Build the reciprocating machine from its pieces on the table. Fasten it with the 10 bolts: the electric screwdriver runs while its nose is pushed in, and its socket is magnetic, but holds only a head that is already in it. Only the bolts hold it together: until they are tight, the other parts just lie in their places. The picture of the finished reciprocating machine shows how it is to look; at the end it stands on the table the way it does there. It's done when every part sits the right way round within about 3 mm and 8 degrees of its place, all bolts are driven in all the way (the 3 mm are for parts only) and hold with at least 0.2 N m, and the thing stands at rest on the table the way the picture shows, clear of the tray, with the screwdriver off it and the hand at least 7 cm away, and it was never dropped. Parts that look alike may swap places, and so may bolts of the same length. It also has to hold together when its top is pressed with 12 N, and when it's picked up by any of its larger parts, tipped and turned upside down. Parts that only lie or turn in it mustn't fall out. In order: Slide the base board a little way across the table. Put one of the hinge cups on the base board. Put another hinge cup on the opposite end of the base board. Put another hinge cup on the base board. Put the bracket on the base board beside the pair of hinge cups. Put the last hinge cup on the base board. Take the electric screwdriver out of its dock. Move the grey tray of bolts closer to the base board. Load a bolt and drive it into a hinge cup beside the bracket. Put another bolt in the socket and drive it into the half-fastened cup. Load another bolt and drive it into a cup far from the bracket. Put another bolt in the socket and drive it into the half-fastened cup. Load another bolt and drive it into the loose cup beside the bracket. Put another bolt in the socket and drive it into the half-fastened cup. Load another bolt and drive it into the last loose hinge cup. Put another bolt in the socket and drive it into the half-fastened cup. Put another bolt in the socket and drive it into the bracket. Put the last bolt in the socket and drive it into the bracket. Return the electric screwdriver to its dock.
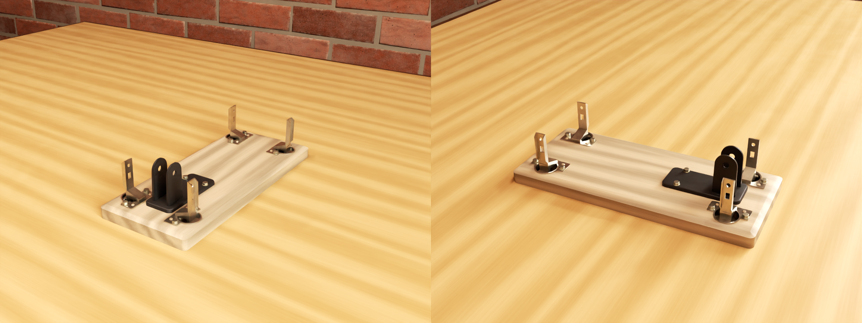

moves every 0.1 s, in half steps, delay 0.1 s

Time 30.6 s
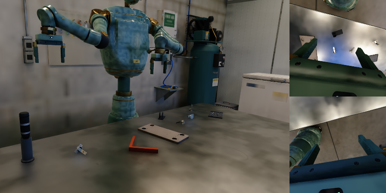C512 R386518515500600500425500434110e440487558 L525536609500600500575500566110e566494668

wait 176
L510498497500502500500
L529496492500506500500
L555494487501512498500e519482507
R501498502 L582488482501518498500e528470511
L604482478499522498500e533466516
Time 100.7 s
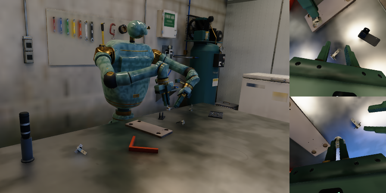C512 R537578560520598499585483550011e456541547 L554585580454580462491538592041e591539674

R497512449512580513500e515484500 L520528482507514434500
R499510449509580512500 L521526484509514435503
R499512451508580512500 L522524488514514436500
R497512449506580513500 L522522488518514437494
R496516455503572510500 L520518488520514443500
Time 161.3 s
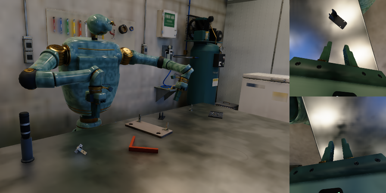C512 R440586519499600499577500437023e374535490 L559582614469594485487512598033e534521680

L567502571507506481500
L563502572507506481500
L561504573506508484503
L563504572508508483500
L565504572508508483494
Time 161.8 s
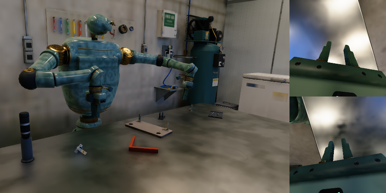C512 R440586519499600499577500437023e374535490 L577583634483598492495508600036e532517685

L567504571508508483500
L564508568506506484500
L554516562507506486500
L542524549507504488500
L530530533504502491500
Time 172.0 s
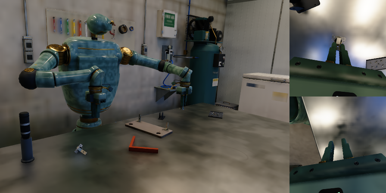C512 R440586519499600499577500437023e374535491 L569588604500600500577500564011e537527669

L451494418498540501500
L452492415498540501500
L454494415500540500500
L454494415500538500500
L455494417500538500500
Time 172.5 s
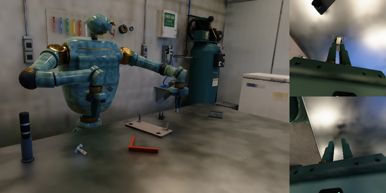C512 R440586519499600499577500437023e374535491 L556587581500600500595500530011e539533652

L454494421500540500500
L454494421498540501500
L453494419498540499500
L455492419499538498500
L455492417500538500500
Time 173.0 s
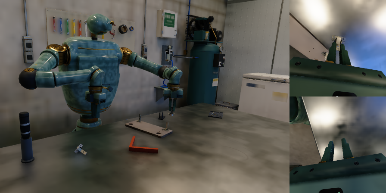C512 R440586519499600499577500437023e374535491 L543586559500600500600500492011e537536631

L454494415500540500500
L454494413498540499500
L452492414498540499500
L453494417498538501500
L460502428498532499500
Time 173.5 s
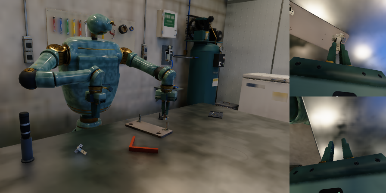C512 R440586519499600499577500437023e374535491 L530584535500600500590501455011e528536607

L466514443498526499500
L477526461498518499500
L488536478499512498500
L496542493
L500540500
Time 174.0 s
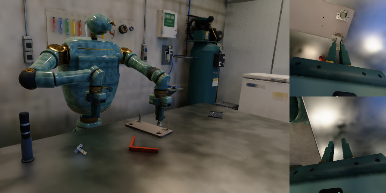C512 R440586519499600499577500437023e374535491 L522589521500600500577500436011e517536593

L501528502498500501500
L500516500
hold
hold
L499500502
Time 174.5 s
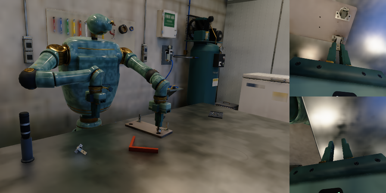C512 R440586519499600499577500437023e374535491 L522596521500600500577500436011e515539593

hold
hold
hold
hold
hold
L500498500
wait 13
L499500502
L499504502
L499508502
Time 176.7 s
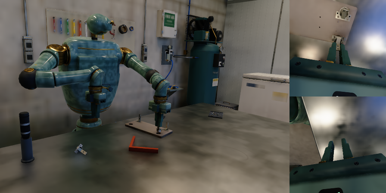C512 R440586519499600499577500437023e374535491 L522596521500600500577500436011e515539593

L499510502
L501508502
L501506502
L499504502
L501504502
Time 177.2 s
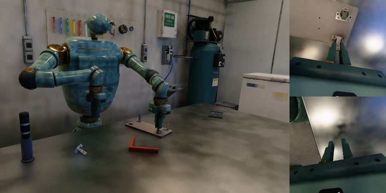C512 R440586519499600499577500437023e374535491 L522599521500600500577500436011e515540593

L500506500
L500506500
L500510500
L498512499
L500500500
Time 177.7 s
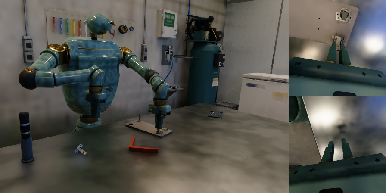C512 R440586519499600499577500437023e374535491 L522599522500600500577500436011e514541593

hold
hold
hold
hold
hold
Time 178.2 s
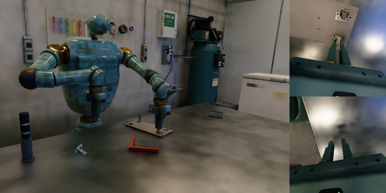C512 R440586519499600499577500437023e374535491 L523600521500600500577500436011e515541593

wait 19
L498500499
hold
L498500499
L498500499
L498502501
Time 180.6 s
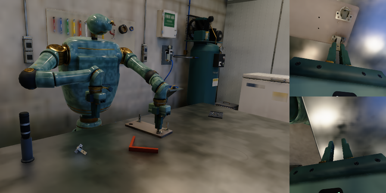C512 R440586519499600499577500437023e374535491 L522600521500600500577500436011e514541593

L498504501
L498506501
L498506501
L498508501
L498510501
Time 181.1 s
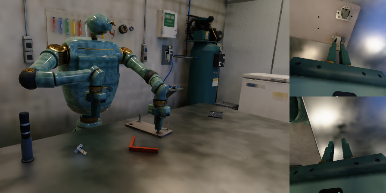C512 R440586519499600499577500437023e374535491 L522601521500600500577500436011e514541593

hold
hold
L500500500
hold
hold
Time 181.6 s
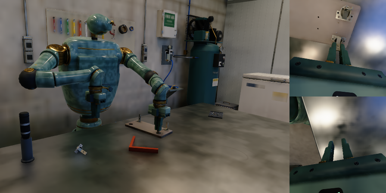C512 R440586519499600499577500437023e374535491 L522602521500600500577500436011e514541593

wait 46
L498500501500500500515
L498500501500500500512
hold
hold
L500496500
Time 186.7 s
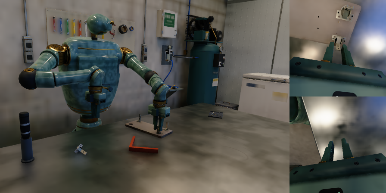C512 R440586519499600499577500437023e374535491 L522602521500600500577500436023e513541593

L500486500
L501474502
L501460504
L500450508500500500505
L503448518500498500500
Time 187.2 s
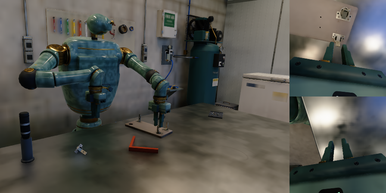C512 R440586519499600499577500437023e374535491 L522595521500600500577500436025e515540593

L505454534500494500500
L506468554501492502500
L509482572502490501500
L511492586502488501500
L511498594502486501505
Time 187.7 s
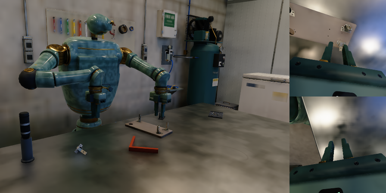C512 R440586519499600499577500437023e374535491 L524586535500600499581499441028e525538605

L512502598501486502500
L514504598501486502506
L513504596502486501500
L511504596502486501500
L510502599502484501500
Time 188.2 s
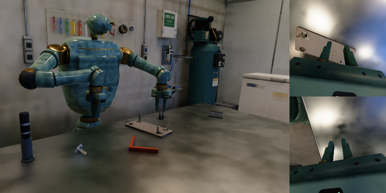C512 R440586519499600499577500437023e374535491 L528586563501600499589499454035e537538635

L511500601502484501505
L513498600502486501500
L512502592501486502500
L510510582501488502500
L509518570502490501500
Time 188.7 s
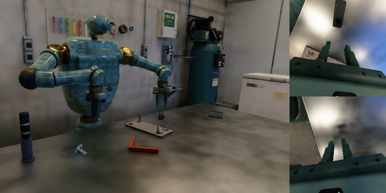C512 R440586519499600499577500437023e374535491 L531587587500600499594500465040e538534657

L507526550502494501500
L504528532501496502500
L502524516500498500500
L502516506
hold
